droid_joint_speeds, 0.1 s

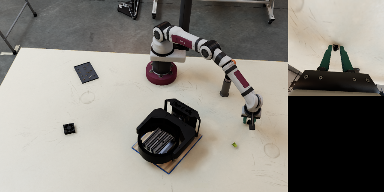R joints -46 71 47 -2 82 -157, 313 435 22, -31 16 -94, -18 -98 -11, 27. Camera 1338 30 1267, -68 -6 -73, -9 100 0

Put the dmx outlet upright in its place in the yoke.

[0.00, 0.00, 0.00, 0.00, 0.00, 0.00, 0.67]
